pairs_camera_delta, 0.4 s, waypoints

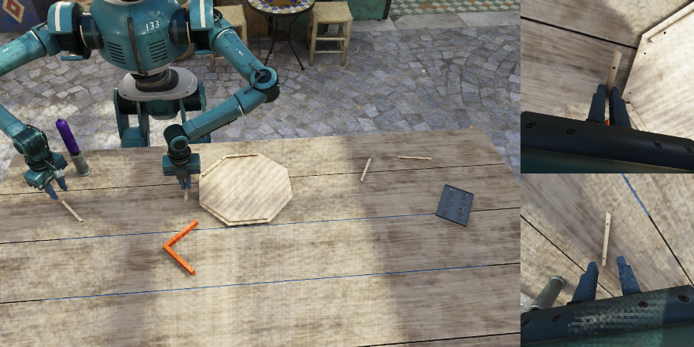R -618 54 1235, 0 67 74, -39 68 -61, 30. L -240 37 1305, -1 67 75, 100 -7 7, 8. Base. Camera 1064, 0 -67 -75

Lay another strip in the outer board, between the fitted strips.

R: position x=+10 y=+28 z=+28 rotation rx=+0.1 ry=+13.1 rz=+14.7 | L: position x=+44 y=-9 z=+28 rotation rx=+0.1 ry=-0.4 rz=-0.6 grip=-8 | base forward=+0 left=+0 turn_left=+0.0
